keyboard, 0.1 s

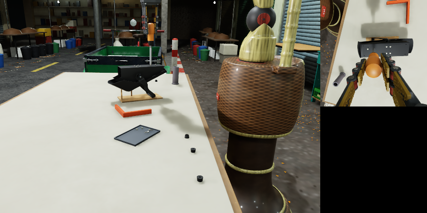R -46 49 1358, 1 100 1, -93 1 -38, 36. Base. Camera 400, 0 31 95, 100 -1 0

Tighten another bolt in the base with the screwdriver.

> f1 x16
